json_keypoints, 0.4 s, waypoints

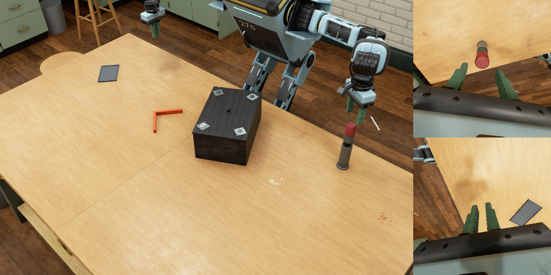R 440 -349 215, 1 0 -100, 100 0 1, 16. L 416 696 251, 0 0 -100, -50 -87 0, 58. Base. Camera 1554 1186 1210, -50 -55 -67, -70 71 -6
{"right": {"points": [439.7, -348.8, 335.4, 422.6, -348.8, 215.3, 458.1, -348.8, 215.5]}, "left": {"points": [416.3, 696.2, 370.8, 396.6, 662.3, 250.9, 435.2, 729.9, 250.7]}, "base": [0.0, 0.0, 0.000]}

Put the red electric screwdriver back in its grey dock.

{"done": true}
